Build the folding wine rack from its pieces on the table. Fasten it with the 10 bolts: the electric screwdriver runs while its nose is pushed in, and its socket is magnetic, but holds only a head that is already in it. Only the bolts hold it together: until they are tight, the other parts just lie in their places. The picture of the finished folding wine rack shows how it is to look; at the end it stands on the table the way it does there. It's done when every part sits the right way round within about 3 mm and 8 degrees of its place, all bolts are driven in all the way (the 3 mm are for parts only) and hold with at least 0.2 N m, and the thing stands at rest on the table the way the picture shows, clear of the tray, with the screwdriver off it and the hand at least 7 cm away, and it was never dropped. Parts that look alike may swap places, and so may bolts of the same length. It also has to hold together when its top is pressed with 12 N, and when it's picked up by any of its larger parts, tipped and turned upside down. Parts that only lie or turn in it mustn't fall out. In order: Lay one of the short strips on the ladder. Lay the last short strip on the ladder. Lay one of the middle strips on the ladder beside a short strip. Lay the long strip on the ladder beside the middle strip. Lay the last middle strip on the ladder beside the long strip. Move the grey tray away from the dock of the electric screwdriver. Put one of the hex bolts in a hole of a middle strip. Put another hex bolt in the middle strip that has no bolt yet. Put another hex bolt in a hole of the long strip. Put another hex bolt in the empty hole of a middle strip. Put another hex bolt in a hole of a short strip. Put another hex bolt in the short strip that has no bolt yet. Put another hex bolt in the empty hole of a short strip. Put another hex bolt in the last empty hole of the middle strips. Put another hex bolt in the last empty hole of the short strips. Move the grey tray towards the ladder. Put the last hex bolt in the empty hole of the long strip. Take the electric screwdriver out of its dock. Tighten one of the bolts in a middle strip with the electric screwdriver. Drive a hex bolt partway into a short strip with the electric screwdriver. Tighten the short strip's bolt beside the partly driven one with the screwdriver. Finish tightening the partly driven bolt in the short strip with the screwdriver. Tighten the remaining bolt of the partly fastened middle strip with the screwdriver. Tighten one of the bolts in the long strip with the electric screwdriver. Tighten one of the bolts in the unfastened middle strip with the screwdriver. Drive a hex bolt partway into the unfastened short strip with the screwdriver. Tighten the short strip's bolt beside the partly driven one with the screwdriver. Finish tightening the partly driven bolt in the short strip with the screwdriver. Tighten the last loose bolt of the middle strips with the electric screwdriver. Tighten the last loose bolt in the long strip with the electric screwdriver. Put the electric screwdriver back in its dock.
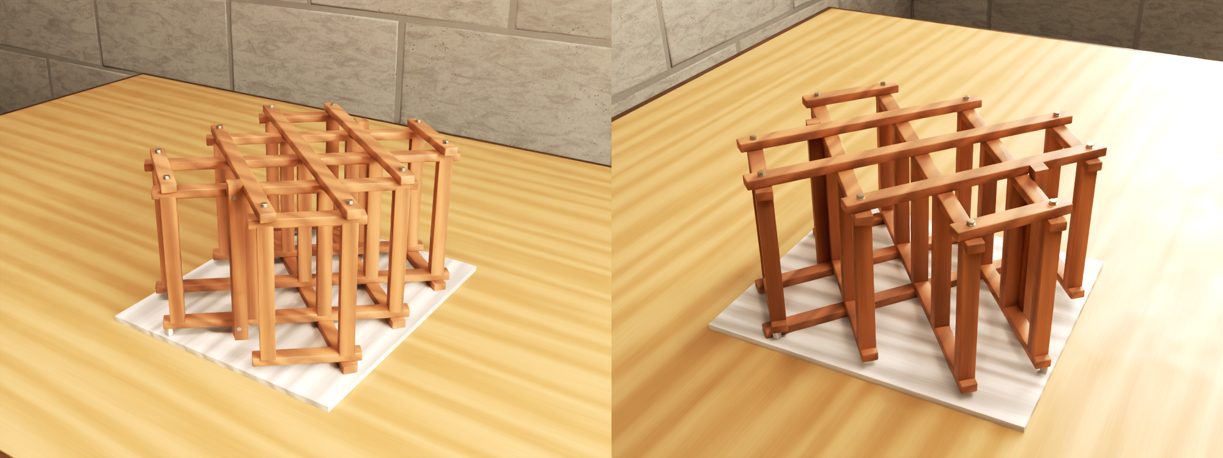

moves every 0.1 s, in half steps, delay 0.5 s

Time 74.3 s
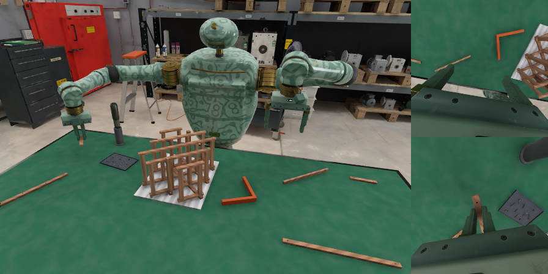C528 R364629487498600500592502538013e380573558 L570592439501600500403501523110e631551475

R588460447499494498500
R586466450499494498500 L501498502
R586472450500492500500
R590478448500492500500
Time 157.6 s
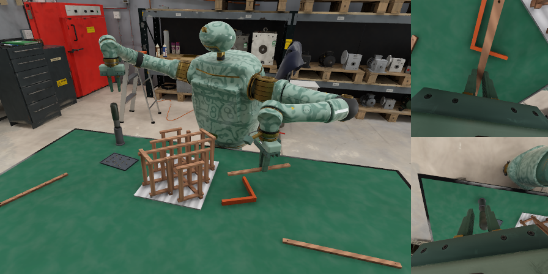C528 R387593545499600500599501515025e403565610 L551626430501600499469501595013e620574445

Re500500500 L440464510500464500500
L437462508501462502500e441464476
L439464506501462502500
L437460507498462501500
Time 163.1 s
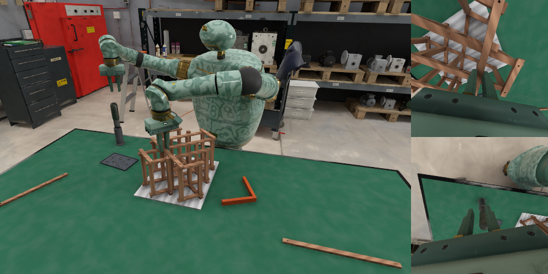C528 R387593545499600500599501515025e403564611 L462615440501600501418501443013e534549437

hold
hold
hold
hold
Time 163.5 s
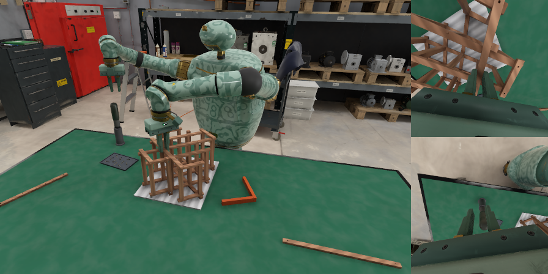C528 R387593545499600500599501515025e403564611 L462616440500600500418501443013e534550436

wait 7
L503502501500500500514
L503502501500500500513
hold
hold
hold
hold
hold
hold
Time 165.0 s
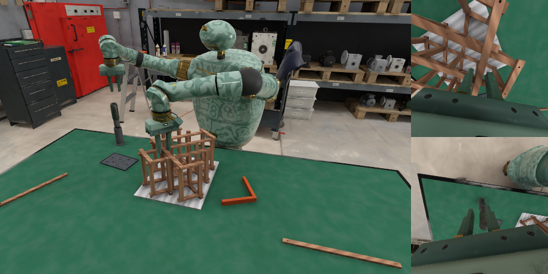C528 R387593545499600500599501515025e403564611 L462616440500600500418500443026e534550436

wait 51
L501496502
L501486502
L506474498
L522458490500498500500
L544452479500494500500
L566462463500490500500
L585478452501488497500
L594490447501486497500
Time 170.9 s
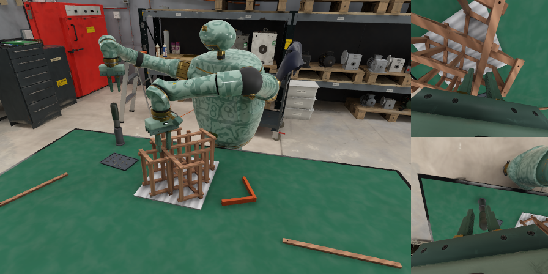C528 R387593545499600500599501515025e403564611 L462614440500600500418500443026e534549436

L593496445500484500503
L593500445500484500500
L595502445499484498503
L593504445499484498500
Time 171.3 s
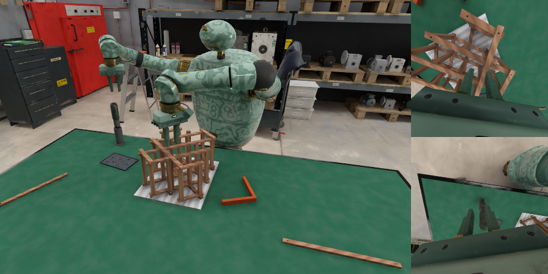C528 R387593545499600500599501515025e403564611 L475606433500600500422500438026e548544433

L593506445501484497500
L595510445501484497500
L595514445499484498504
L591516446499484498500
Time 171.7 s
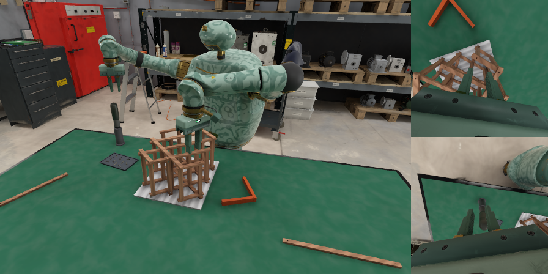C528 R387593545499600500599501514025e403564611 L492605423500600500428500430032e563544430

L587516445500484500500
L590516446500484500500
L592514448499484498504
L592518448499484498500
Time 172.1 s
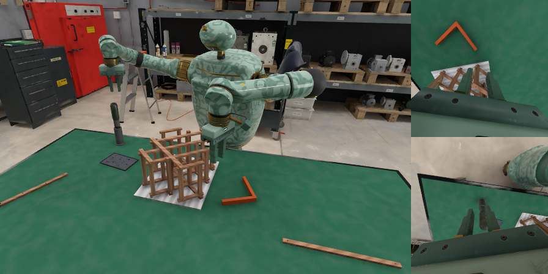C528 R387593545499600500599501515025e403564611 L515608409500600501438501421036e585549430

L592524448499484498500
L594528447499484498500
L594526447497486499500
L591528450497486499500
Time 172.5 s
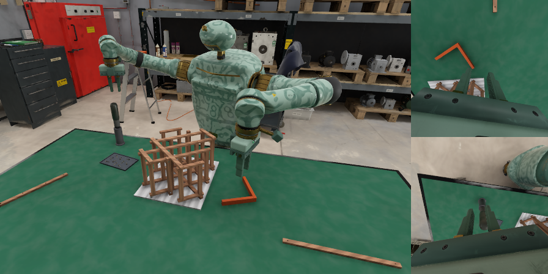C528 R387593545499600500599501515025e403564611 L534611397500600501448501415040e598555433

L587532452500484500500
L585542450500486500500
L581552453497488499500
L574560458497488499500
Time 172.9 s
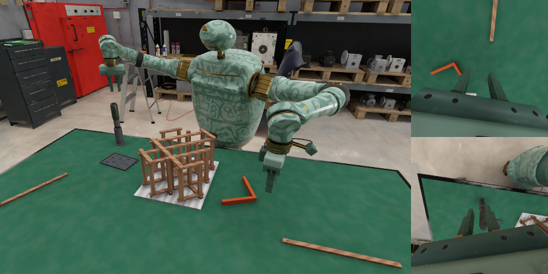C528 R387593545499600500599501515025e403564611 L554617386500600501458501409040e607562436

L565566461497488499500
L548572467497492499500
L532574476498496501500
L517564488
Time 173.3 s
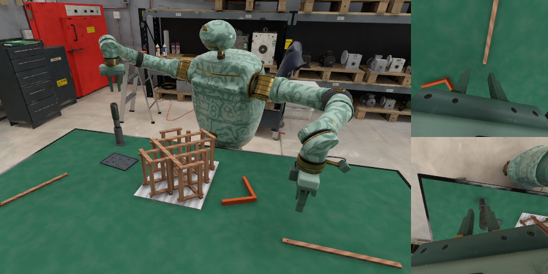C528 R387593545499600500599501515025e403564611 L570624377500600501467501406040e610565437

L505550496
L500532500
L498518501
hold
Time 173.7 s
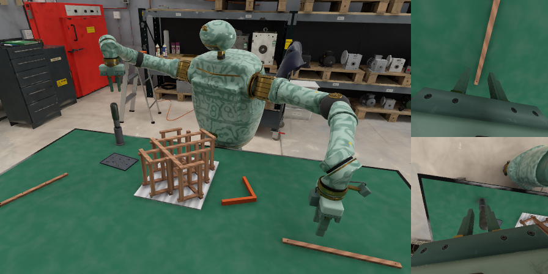C528 R387593545499600500599501515025e403564611 L583639369500600501474501404040e608570436

L498502501500500500500
hold
hold
hold
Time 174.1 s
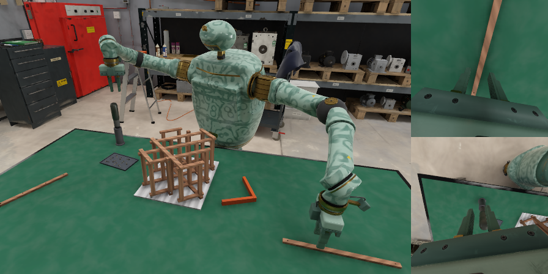C528 R387593545499600500599501515025e403564611 L585649368500600501474501403040e606573435

hold
hold
hold
hold
L503498501
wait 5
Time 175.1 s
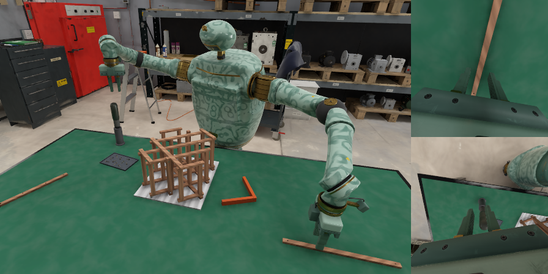C528 R387593545499600500599501515025e403564611 L584649368500600501474501403040e606573435

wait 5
L504500499
L509504497
L515510495
L516514497
L512520498
L506520498
L502520499
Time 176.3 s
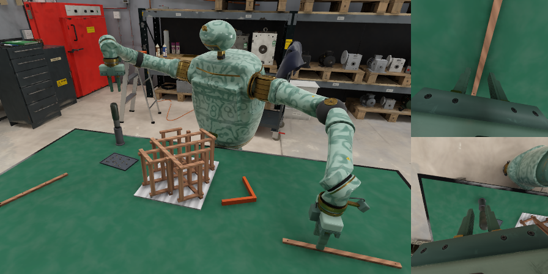C528 R387593545499600500599501515025e403564611 L585649368500600501474501403040e606573435

L502514499
L502510499
L502506499500500500494
L500504500
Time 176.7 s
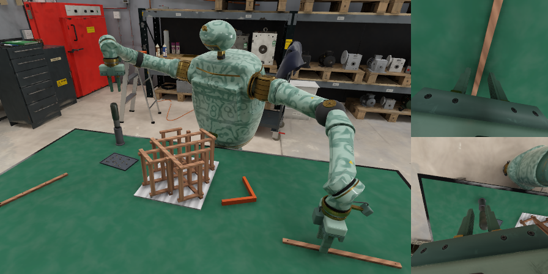C528 R387593545499600500599501515025e403564611 L588653367500600501474501403040e604575434

hold
hold
L503500501500500500466
hold
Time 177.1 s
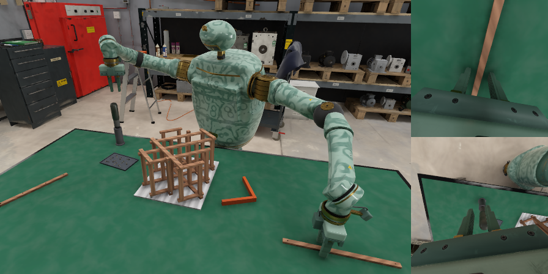C528 R387593545499600500599501515025e403564611 L588656367500600501474501403040e603576433

hold
hold
hold
hold
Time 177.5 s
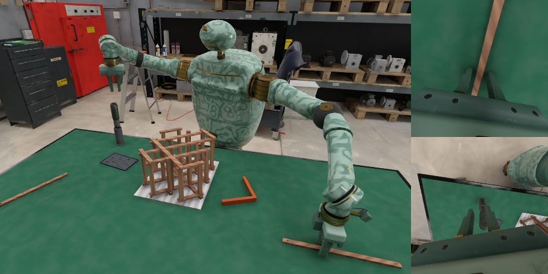C528 R387593545499600500599501515025e403564611 L588657367500600501474501403034e603576433

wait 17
L500494500
L500486500
L501472497
L503456497
L501448497
L502448499
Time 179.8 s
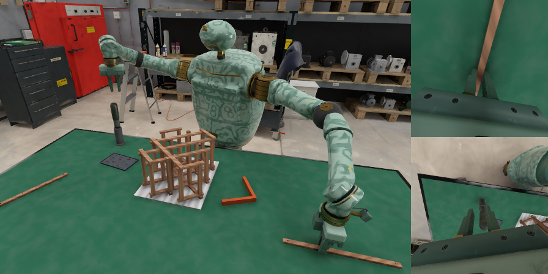C528 R387593545499600500599501515025e403564611 L588657367500600501474501403013e603577433

L503454501
L499462503
L497474503
L499486503
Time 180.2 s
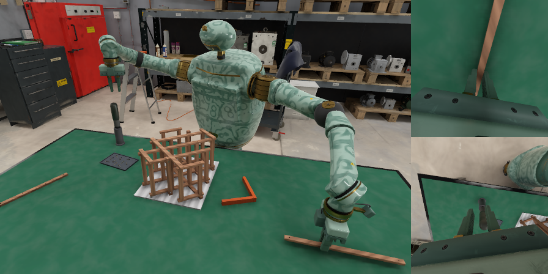C528 R387593545499600500599501515025e403564611 L588650366500600501474501403013e605574434

L501494502
hold
hold
hold
